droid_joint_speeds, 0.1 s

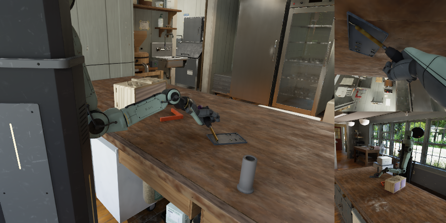R joints 58 7 98 -14 -43 -141, 364 -595 86, 13 -98 13, 37 -8 -93, 0, tips 44 76 123, 27 49 78, 7 48 78, -13 45 71. Torso joints 569. Base. Camera -622 -312 425, 95 -3 -32, -3 -100 2

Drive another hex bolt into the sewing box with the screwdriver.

[0.02, 0.00, -0.03, 0.02, 0.03, -0.02, 1.00, 0.000, 0.000, 0.000, 0.000, 0.000, 0.000, 0.014, -0.001, -0.001, 0.000, 0.000, 0.000, 0.000, 0.000, 0.000, 0.00]
